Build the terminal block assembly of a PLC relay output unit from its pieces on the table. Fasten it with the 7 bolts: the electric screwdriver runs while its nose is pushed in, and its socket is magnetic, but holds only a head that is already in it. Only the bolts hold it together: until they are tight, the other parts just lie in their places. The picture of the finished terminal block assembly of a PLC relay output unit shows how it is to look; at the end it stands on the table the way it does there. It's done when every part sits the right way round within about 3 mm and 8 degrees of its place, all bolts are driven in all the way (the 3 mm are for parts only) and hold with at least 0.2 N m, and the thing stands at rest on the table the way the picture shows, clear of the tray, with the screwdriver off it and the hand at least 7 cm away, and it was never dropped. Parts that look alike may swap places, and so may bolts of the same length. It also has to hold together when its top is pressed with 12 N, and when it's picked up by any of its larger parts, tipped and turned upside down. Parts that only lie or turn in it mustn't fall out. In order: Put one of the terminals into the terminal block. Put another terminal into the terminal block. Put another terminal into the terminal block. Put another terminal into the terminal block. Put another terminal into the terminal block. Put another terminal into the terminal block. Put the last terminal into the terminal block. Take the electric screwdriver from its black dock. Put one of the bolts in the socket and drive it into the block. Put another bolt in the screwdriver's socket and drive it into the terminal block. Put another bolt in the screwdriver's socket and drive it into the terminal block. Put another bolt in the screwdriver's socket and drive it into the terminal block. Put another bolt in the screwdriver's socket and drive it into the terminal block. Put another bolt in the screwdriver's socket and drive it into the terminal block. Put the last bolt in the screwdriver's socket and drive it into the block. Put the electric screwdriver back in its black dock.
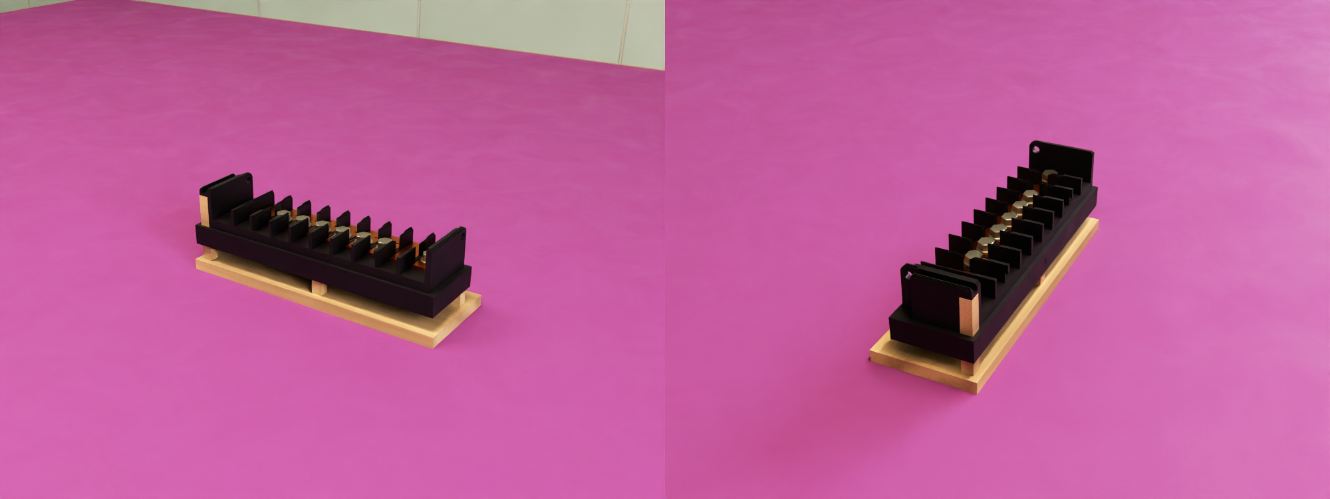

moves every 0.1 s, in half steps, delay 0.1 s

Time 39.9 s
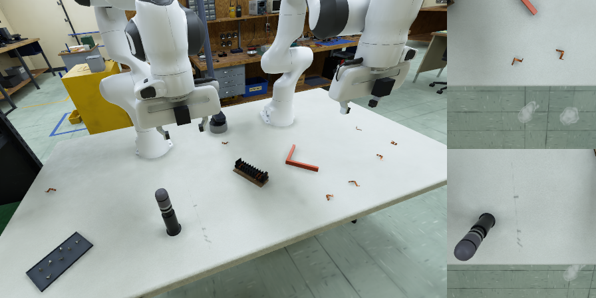C536 R470571367500600500595500532080e406485462 L588568380500600500595500532080e576489496

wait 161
L500502500500502500460
L499510498503516501460
L498522497506532501460
L498534492506548501460
L498540492506558501460
L496544490507562503471
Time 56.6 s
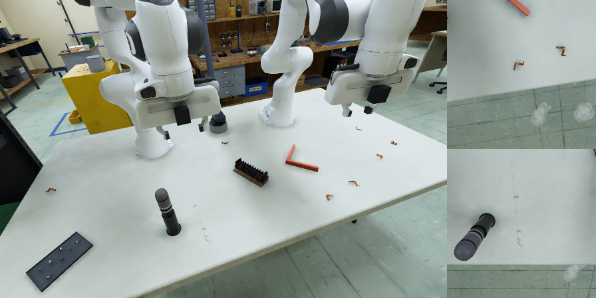C536 R470571367500600500595500532080e406485462 L587573379500600503600500504035e576491492

L496546490508562505500
L499546491508562505500
L498544492508564505500
L495542491507564507500
L495544491507562507500
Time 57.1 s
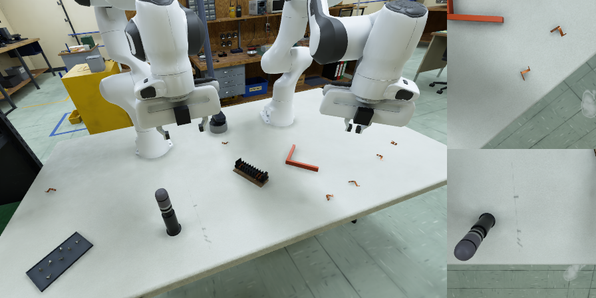C536 R470571367500600500595500532080e406485462 L586586376499599512581507442013e578494483

L498544492507562507500
L498544492508562509500
L498544492509562511500
L496546493507562512500
L495544491507562512500
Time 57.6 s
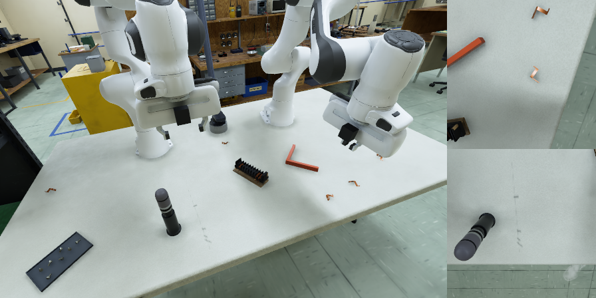C536 R470571367500600500595500532080e406485462 L585597374500598519539518410013e581500474

L498544492507560512500
L498546492507560515500
L496544490507562515500
L498544492508562516500
L496544493508560516500
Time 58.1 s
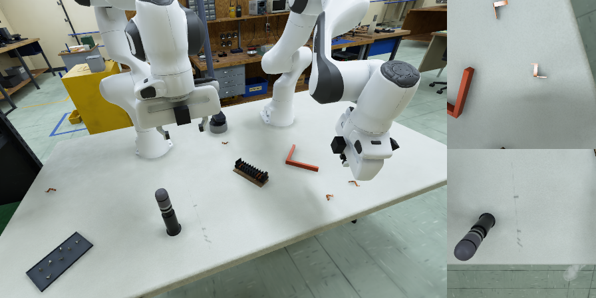C536 R470571367500600500595500532080e406485462 L584610372500596527474526407013e584507466

L499546494509560518500
L498544492507560519500
L498544492507558519500
L496544490508560521500
L498546492508560521500
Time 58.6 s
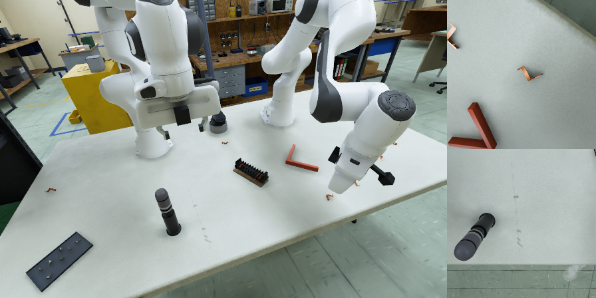C536 R470571367500600500595500532080e406485462 L583620370500594533428523435013e588516458

L500544493506558522500
L495544491507558524500
L498546492507556524500
L497548495508552521500
L499548498507546519500
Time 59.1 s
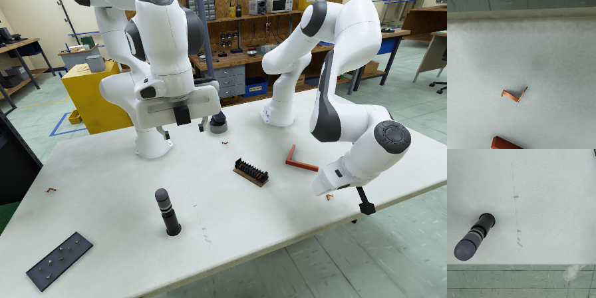C536 R470571367500600500595500532080e406485462 L583633368500592540401507485013e592528451

L495546508505528511500
L500540512500510504500
L499522510
hold
hold
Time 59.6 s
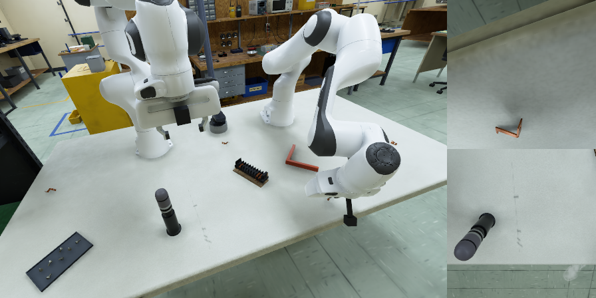C536 R470571367500600500595500532080e406485462 L582642369501591542400500503013e593532450

hold
hold
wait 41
L500508504502504499500
L502520511502508499500
L501526513502508499500
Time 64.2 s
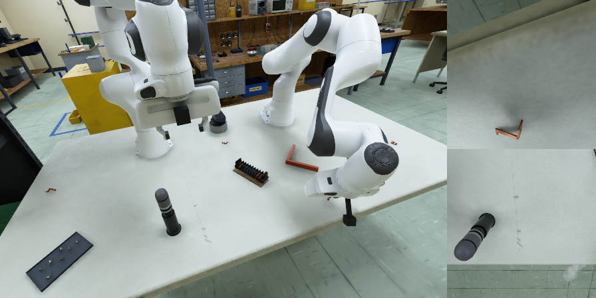C536 R470571367500600500595500532080e406485462 L582644370502591542400500505013e593532449

L502524511500506500500
L500518507
L501514506
L500508504
L499506503
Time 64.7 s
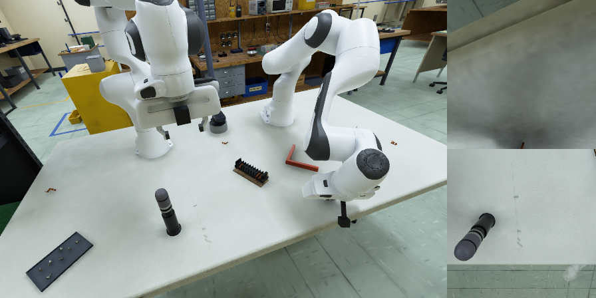C536 R470571367500600500595500532080e406485462 L583648373504590542400500508013e594533449

L501504502
hold
hold
L500500500500500500487
hold
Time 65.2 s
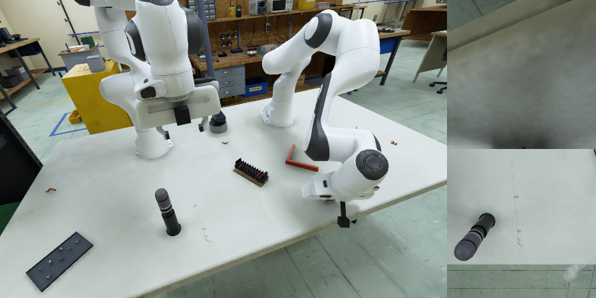C536 R470571367500600500595500532080e406485462 L583649373504591542400500508006e594533449

hold
L500500500
hold
hold
hold
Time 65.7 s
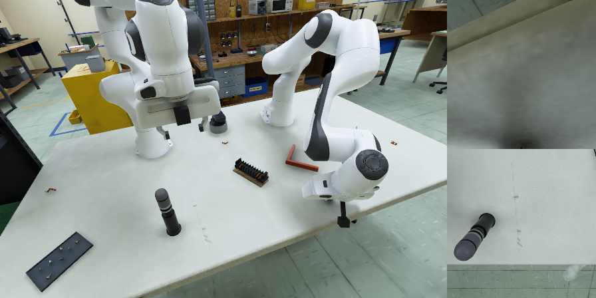C536 R470571367500600500595500532080e406485462 L583649373504591542400500508001e594533449

hold
hold
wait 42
R506500499503506498460 L500492500
R516502495507518493460 L500474500
R527506490513532487460 L497458499
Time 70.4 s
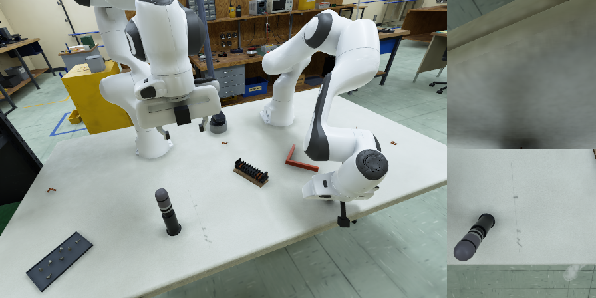C536 R472571367502600502596497526066e407485461 L583647373504591542400500508001e594532450

R538508489519546481460 L494450499498498501500
R544510487524552478460 L489448497493492500500
R544508484527554479500 L478442490485482498500
R546508483531552481500 L463440485476474499500
R546508483533552482500 L456438482470468497500
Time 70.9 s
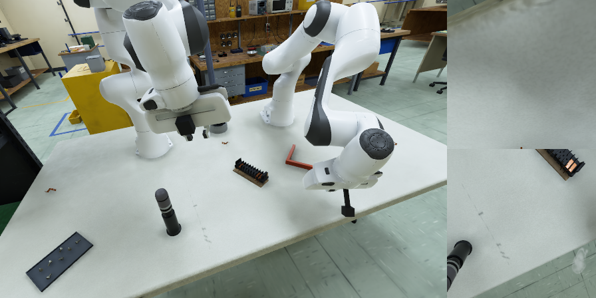C536 R483574363524595518595480477012e411487450 L578632371500595532400501496001e593521456

R545510486537550484500 L455438481467464499500
R545508486538550486500 L451438481466464502500
R547508485541548486500 L453440482468462506500
R546506483543546490500 L452440483469462507500
R543508483546544491500 L453440482470462509500
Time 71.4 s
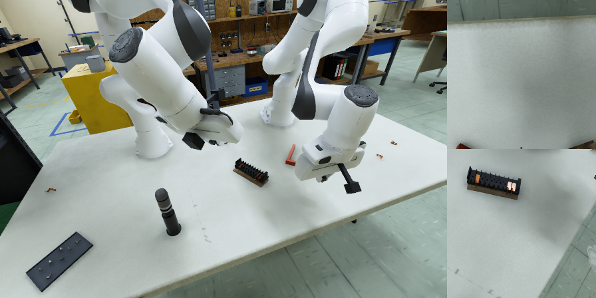C536 R494576359545583533574485435012e416490438 L567617366493600505406495465001e588507467

R545508482547542492500 L452440483470462512500
R545510482551540495500 L455442483471462513500
R547508485553538495500 L455442483472462515500
R544508484553536495500 L452442483473462517500
R544508484555532497500 L453442482474462518500
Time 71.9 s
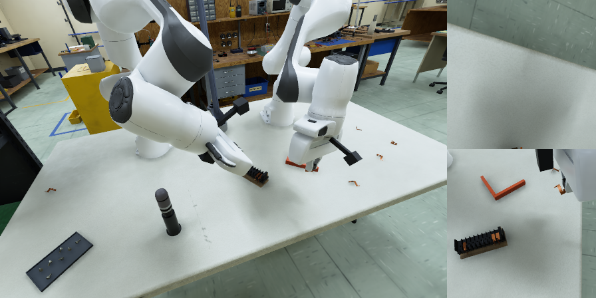C536 R507578355563563546544520412012e421497426 L554601362485595474427472438001e581498477

R544508484557530498500 L455444481475464520500
R544506484558526499500 L456444482474466523500
R546508491554522500500 L457446484476466522500
R553512505541516498500 L460450485478470521500
R554516519527510498500 L467458488481476519500
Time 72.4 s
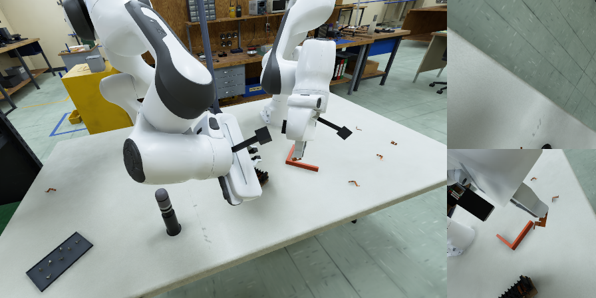C536 R520580352576536554522564427012e426506415 L541585357481581445461442428001e575495482

R545516524512506500500 L478470490487482513500
R530514519 L486482492491490508500
R514506510 L493494497495496503500
hold
R500498500
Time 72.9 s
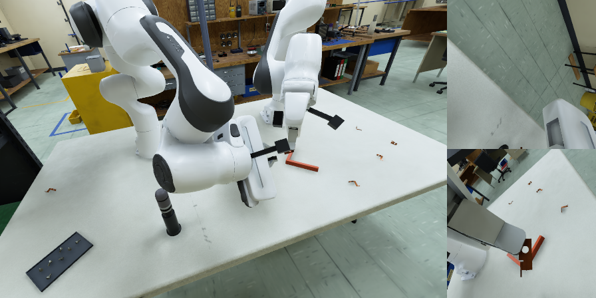C536 R527583356577533554520568430012e429507414 L538580356480576438473435429001e572495482

L500500500
hold
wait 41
R508504505
R516508511500498500500
R521508515
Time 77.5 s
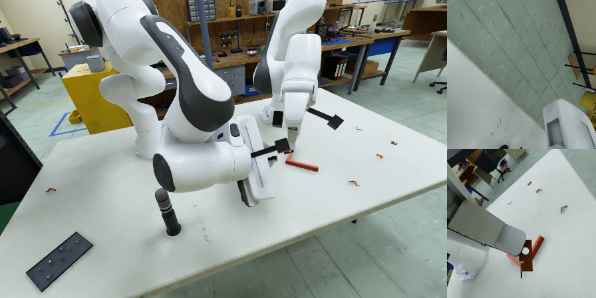C536 R529584357577533555521568430012e429508414 L538580356480576438472435429001e572495482

R519506512
R515504509
R512506509
R510504505
R508504505
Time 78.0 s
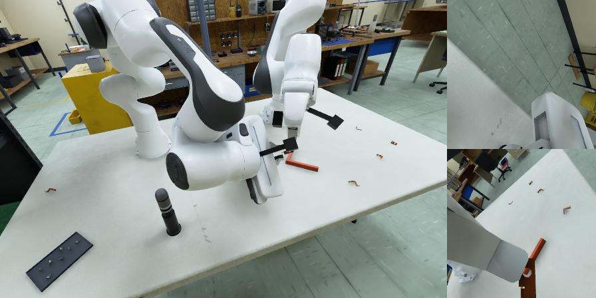C536 R533585359577533555521568430012e431508414 L538580356480576438472435429001e572495482

R505502504
hold
hold
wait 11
R500500500500500500488
hold
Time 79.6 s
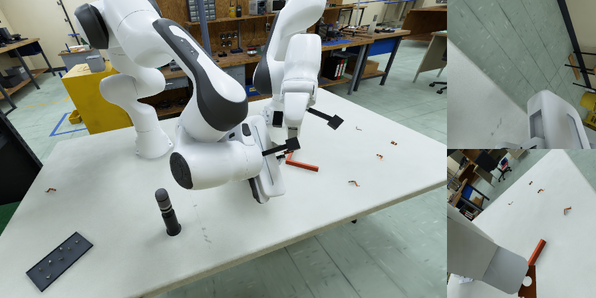C536 R534585360577533555521568430012e431508414 L538580356480576438472435429001e572495482

hold
hold
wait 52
L500500500500500500514
L500500500500500500513
hold
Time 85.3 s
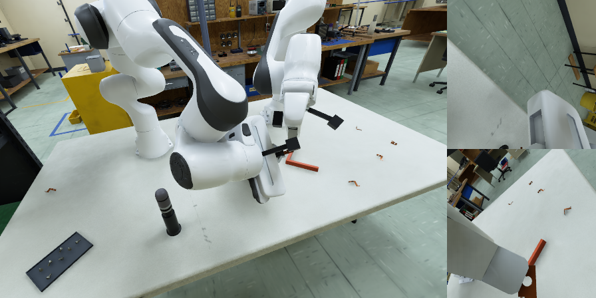C536 R534585360577533555521568430000e431508414 L538580356480576438472435429013e572495482

hold
L502496503
L502486511
L503478517
L506478517
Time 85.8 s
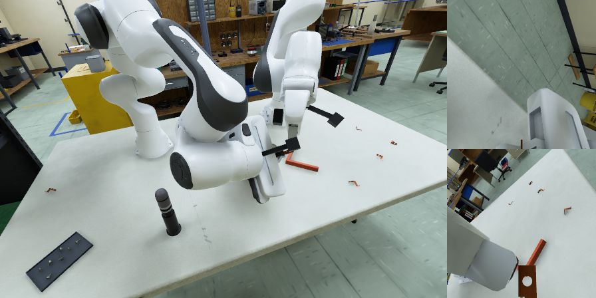C536 R534585360577533555521568430000e431508414 L538577358480576437472435430014e572493485

R496504505497498502500 L508476521
R488516519489496505500 L510466527
R479528534482492509500 L519462542504496500503
R471538548475488513500 L539474563516486499500
R466546556470484516500 L553488575523478500500
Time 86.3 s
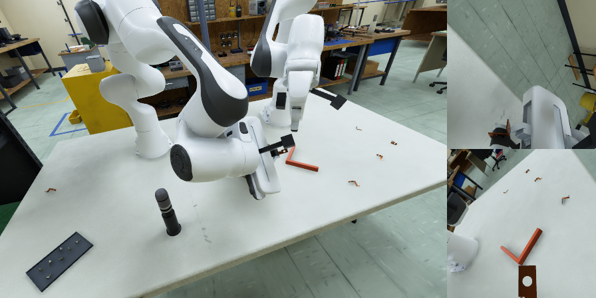C536 R529591366572544554521560423000e430505419 L543570368483578440476438425016e569488499

R467548560467480518500 L563498579528472499496
R466550559466478517500 L565506579529470498500
R464550560465476515500 L565508579529468498500
R464550560465476515500 L566508581528466499500
R465548561465474512500 L566506581528464499500
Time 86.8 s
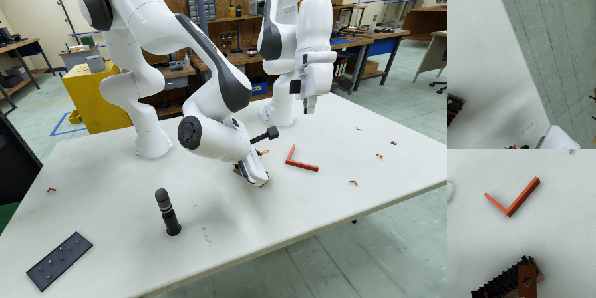C536 R520604382554569548531537413000e429498429 L560572389497591459499458409012e560486519

R465550561465470512500 L564506581529462498500
R464550560465468512500 L565508582528460497500
R465550561464468510500 L565508582527460498500
R464550560463466509500 L566506581527460498500
R466550559466466509500 L566506581527458498500
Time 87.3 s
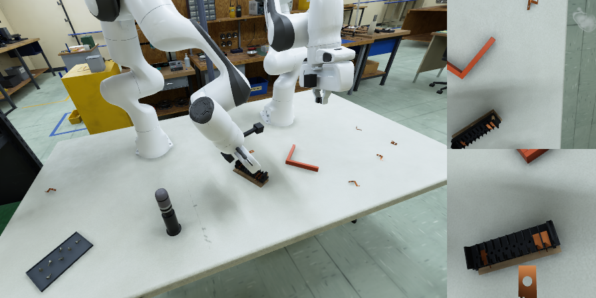C536 R510618398535586536554512417000e429494438 L577574410508598483532481407012e553489531

R470546554469466507500 L564506581526456496500
R475546544475472506500 L563508579524456497500
R484546527483482503500 L562508577523458495500
R491544515492490502500 L554506568521462496500
R496536505 L540504550515472498500
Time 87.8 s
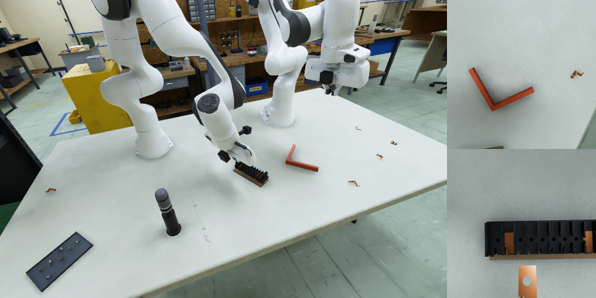C536 R505630407526593525571499429000e433495440 L593576430512599507565497424012e547491536

R501526502 L527502533511482498500
hold
hold
L500500500
hold
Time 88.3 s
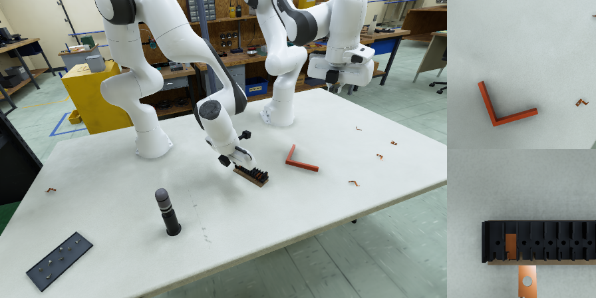C536 R505633408525594525571500429000e435496438 L596576434512598512571500429012e546491535

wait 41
R498502501
R498514501
R500526500
R500526500
R500520500
R500512500
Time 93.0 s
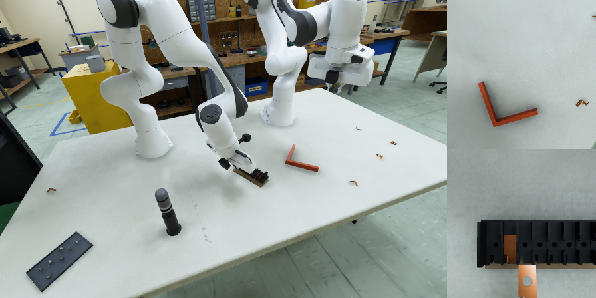C536 R505638408525594525571500429000e438499435 L596576434512598512571500429012e546491535

hold
hold
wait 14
R500502500
R500506500
R500510500
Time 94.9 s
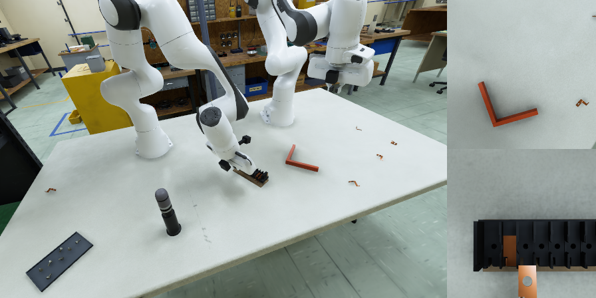C536 R505639408525594525571500429000e438500434 L596576434512598512571500429012e546491535

R503512501499500503500
R503512501
R501512502
R501512502
R502512503
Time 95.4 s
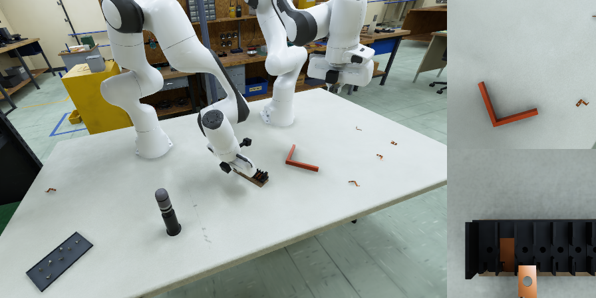C536 R505642408524594525571500429000e440502432 L596576434512598512571500429012e546491535

R501510502
R501510502502500496500
R502510503508500490500
R502510503515500486500
R505510504518500484500
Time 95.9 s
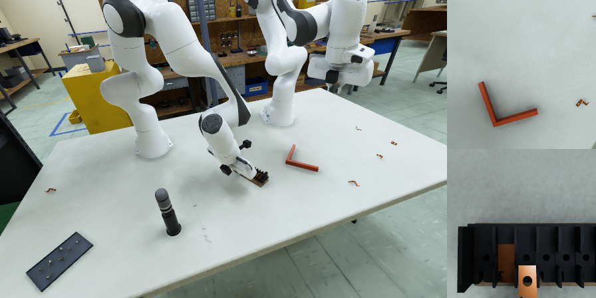C536 R506645409529591530571500430000e440504428 L596576434512598512571500429012e546491535

R505510504519502481500
R503510505517502482500
R504506502517500485500
R505504504513500490500
R501502502506500494500
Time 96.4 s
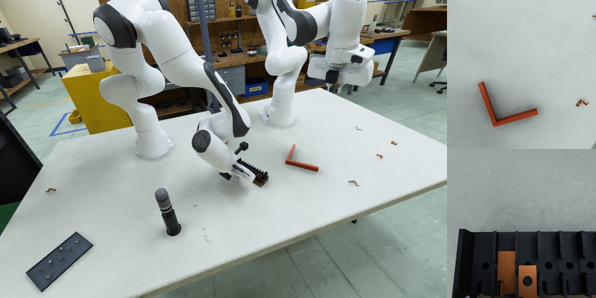C536 R507647410541581541571500429000e437508419 L596576434512598512571500429012e546491535

hold
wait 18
R501500502
hold
R503500501500500500514
R503502501500500500508
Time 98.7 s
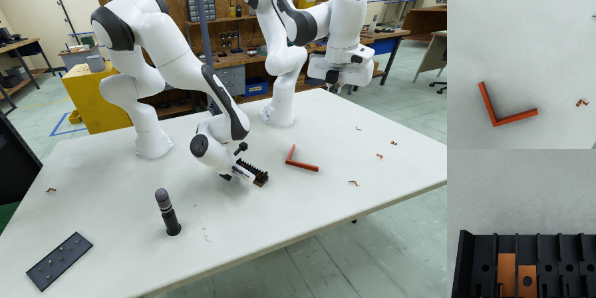C536 R507647410542580542571500429000e437508419 L596576434512598512571500429012e546491535

hold
hold
R499500498
R493496493497500502500
R487492487493500507500
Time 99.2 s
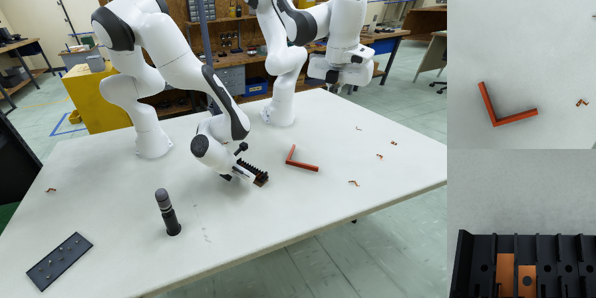C536 R507647410542580542571500429006e437508419 L596576434512598512571500429012e546491535

R491492489482500520500
R496492493471500532500
R502490496460498539500
R502488496458500538500 L500500500
R503490501463500532500
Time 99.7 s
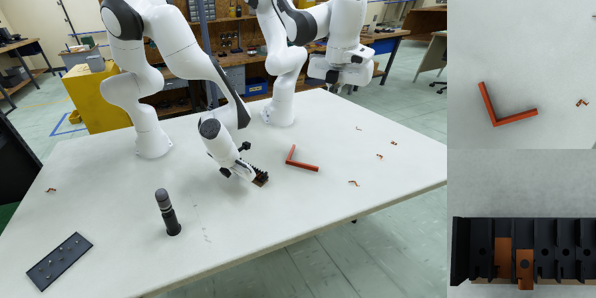C536 R505645407520595522571502430006e444503434 L596576434512598512571500429012e546491535

R502490499469500526500
R501494497478498518500
R502496499486498511494
R500498500493500507500
hold
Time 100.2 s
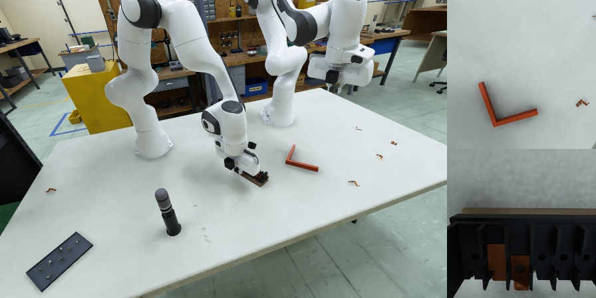C536 R505643407502600502571500429001e448502446 L596576435512598512571500429012e546491535

hold
hold
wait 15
R500500500500500500514
R500502500504500495509
R499504498512500488500
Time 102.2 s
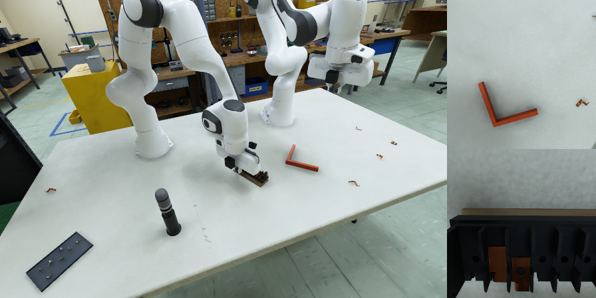C536 R505643407502600502571500430009e448502445 L596576434512598512571500429012e546491535

R497506499521500480500
R497506502530500472500
R497506502536502466500
R498504501538502463500
R499504503535502465500
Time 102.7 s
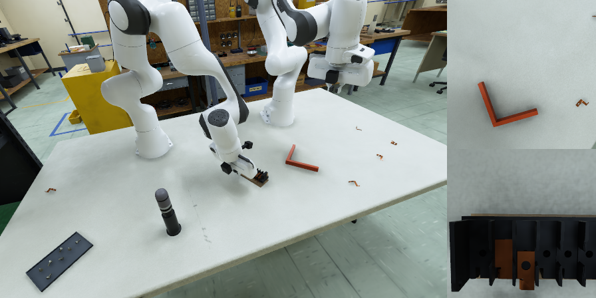C536 R505645408525594524571500429008e440504427 L596576435512598512571500429012e546491535

R501504502531500469500
R505506504522500479500e485516465
R507512507513500490500
R510512513
R507506507
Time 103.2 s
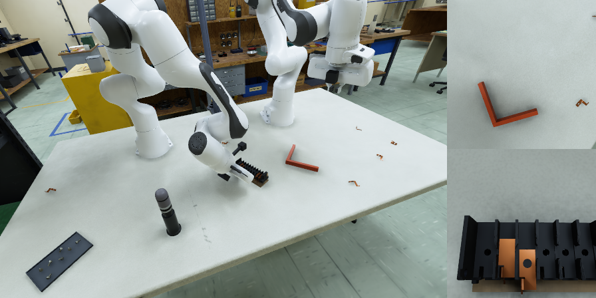C536 R506647409542581541571500429008e436508419 L596576434512598512570500429012e546491535

R506502506
hold
R502502503
R503500501500502500492
hold
